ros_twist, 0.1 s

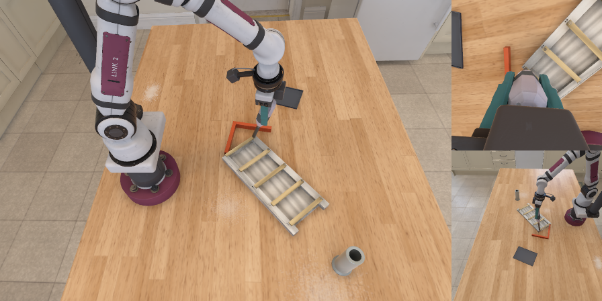R 342 118 920, 4 15 -99, -26 -95 -16, 33. Camera 282 -392 1489, -7 57 -82, 100 3 -6

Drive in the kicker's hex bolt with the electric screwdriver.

twist: {linear: {x: 0.034, y: -0.042, z: -0.012}, angular: {x: 0.28, y: 0.27, z: 0.00}}
gripper: {position: 0.023}
